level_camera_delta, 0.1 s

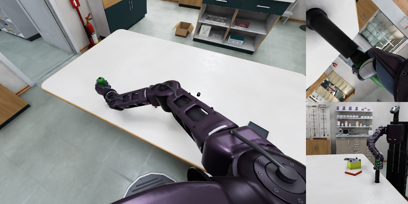R -266 499 496, -6 8 99, -99 11 -7, 0, tips 14 34 100, 18 42 104, 4 33 101, -10 41 102, -24 42 90. Base. Head -18 54. Camera 1398, 0 81 59, 100 0 0

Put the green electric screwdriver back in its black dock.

R500499500500500500500t499494502i500505500m500509502r500508501l499508501 B500500500
